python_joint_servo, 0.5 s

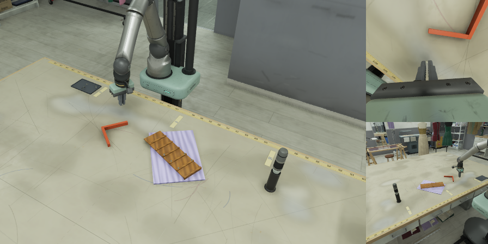R joints -3 20 7 116 -12 49 -47, 468 40 91, -4 -13 -99, 91 -42 1, 6. Torso joints 406. Base. Camera 1449 851 1030, -69 -33 -65, -47 88 5
arm.servo_j([-0.051, 0.343, 0.120, 2.020, -0.209, 0.855, -0.825])
arm.gripper.move(0.006)
torso.move(0.406)
base.move(0.000, 0.000, 0.000)

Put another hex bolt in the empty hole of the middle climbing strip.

arm.servo_j([-0.095, 0.385, 0.244, 1.967, -0.036, 0.709, -0.813])
arm.gripper.move(0.000)
